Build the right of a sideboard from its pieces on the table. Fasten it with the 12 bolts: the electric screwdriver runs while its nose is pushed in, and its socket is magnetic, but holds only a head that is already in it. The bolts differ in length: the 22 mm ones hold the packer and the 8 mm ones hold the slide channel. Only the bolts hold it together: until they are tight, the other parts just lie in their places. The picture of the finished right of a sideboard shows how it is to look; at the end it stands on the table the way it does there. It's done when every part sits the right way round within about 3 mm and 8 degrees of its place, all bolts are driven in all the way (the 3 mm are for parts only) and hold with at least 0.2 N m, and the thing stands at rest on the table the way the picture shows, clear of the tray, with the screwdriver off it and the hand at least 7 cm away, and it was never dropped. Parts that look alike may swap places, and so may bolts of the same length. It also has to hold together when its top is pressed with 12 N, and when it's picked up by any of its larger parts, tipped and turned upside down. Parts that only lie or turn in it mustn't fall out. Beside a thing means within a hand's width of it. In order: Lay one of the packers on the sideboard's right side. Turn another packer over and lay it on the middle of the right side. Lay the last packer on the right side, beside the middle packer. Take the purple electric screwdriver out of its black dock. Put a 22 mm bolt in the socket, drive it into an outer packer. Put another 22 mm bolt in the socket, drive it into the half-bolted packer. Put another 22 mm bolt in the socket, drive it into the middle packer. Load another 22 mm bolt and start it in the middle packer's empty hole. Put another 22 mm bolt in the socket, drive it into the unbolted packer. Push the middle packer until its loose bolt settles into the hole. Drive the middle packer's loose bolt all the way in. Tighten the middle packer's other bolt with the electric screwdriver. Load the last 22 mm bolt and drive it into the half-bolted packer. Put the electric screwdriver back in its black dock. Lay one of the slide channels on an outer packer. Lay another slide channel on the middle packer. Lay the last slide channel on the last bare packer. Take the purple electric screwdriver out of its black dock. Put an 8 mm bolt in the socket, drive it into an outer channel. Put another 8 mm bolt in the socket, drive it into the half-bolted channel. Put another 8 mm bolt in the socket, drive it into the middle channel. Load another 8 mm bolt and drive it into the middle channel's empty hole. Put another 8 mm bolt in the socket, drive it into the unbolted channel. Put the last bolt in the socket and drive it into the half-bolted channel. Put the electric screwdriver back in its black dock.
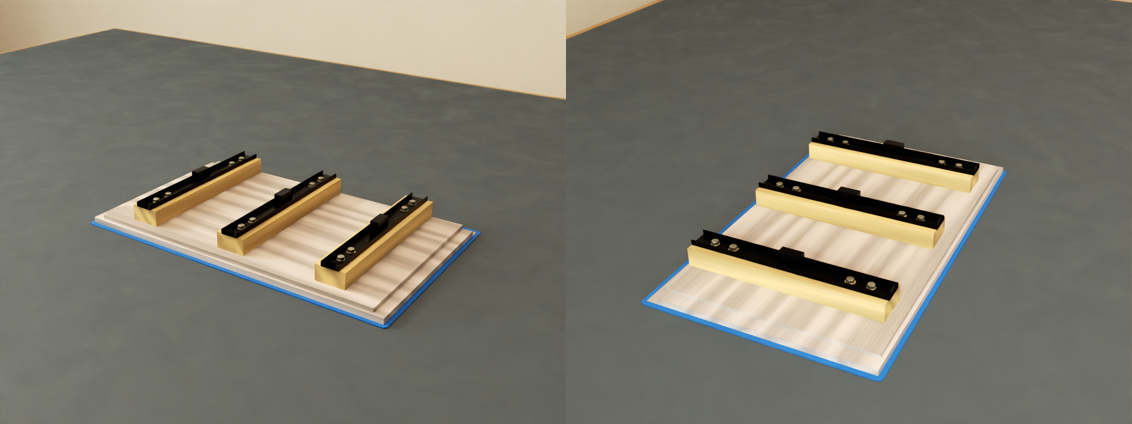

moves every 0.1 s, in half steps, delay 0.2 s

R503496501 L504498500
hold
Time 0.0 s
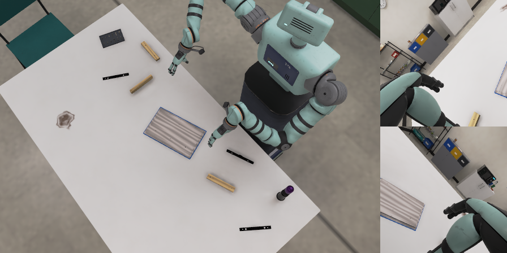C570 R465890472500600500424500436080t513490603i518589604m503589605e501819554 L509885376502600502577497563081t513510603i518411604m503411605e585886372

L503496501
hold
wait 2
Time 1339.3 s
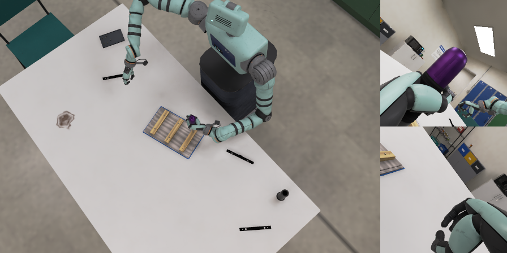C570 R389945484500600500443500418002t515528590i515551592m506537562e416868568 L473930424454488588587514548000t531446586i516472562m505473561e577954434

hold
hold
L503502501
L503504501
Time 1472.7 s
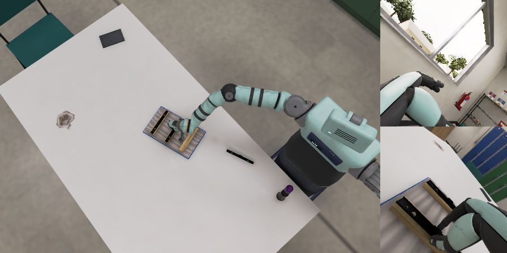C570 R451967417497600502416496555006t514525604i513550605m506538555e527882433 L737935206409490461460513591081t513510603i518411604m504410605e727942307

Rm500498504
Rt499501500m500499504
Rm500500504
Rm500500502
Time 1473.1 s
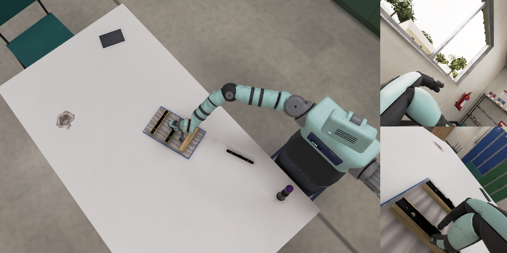C570 R451966417497600502416496555004t513527604i513551605m506536559e527881433 L737935206409490461460513591081t513510603i518411604m504410605e727942307

Rm500500502
hold
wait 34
R499500498499498498500
R498502497497494495500t500501500
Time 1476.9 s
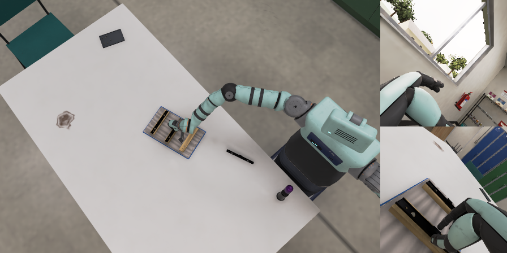C570 R451966417497600502416496555004t513527604i513551605m506536562e527881433 L737935206409490461460513591081t513510603i518411604m504410605e727942307

R498500497497494495500t500505500i500496500
R500498500498498497500
Rt500505500i500495500
Rt500505500
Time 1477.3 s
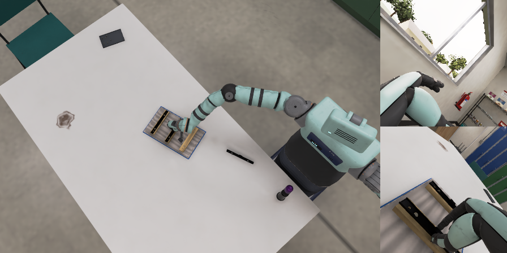C570 R451967416500600500415500552000t513530605i513549605m506536562e527882433 L737935206409490461460513591081t513510603i518411604m504410605e727941307

Rt500503499i501497499
Rt500506497i501493497m500500498
Rm500500497
Rt500508498i501492498
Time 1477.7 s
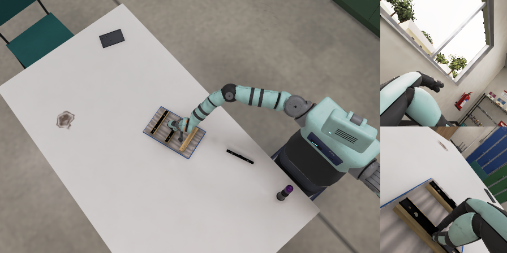C570 R451967416500600500415500552000t513531605i513548605m506536562e527882433 L737935206409490461460513591081t513510603i518411604m504410605e727942307

Rm500500497
Rm500500497
hold
Rm500500498
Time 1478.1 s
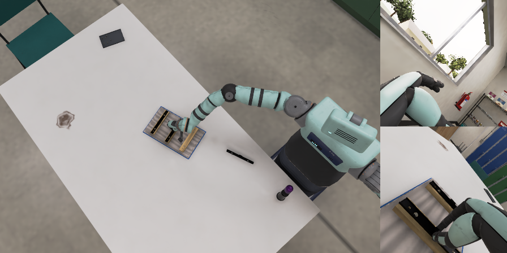C570 R451967416500600500415500552000t513532605i513548606m506536558e527882433 L737935206409490461460513591081t513510603i518411604m504410605e727941307

R503500501t501507498m500501498
hold
hold
R503502501
R501502502
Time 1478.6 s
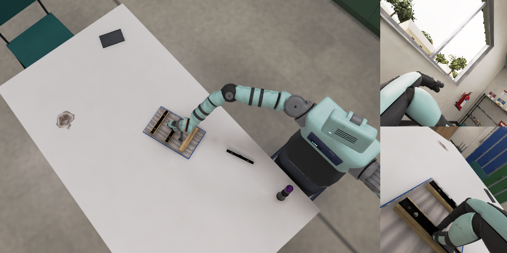C570 R451967416500600500415500552000t513532605i513548606m506537555e527882433 L737935206409490461460513591081t513510603i518411604m504410605e727942307

R498502504
Rt500506498
hold
hold
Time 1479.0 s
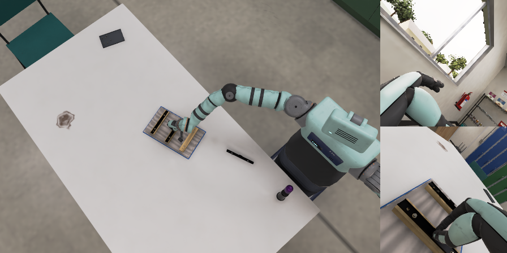C570 R451966416500600500415500552000t513535604i514543605m506538556e527882432 L737936206409489461460513591081t513510603i518411604m504410605e727941307

R501512506
R500512504
R497512502
R496512500
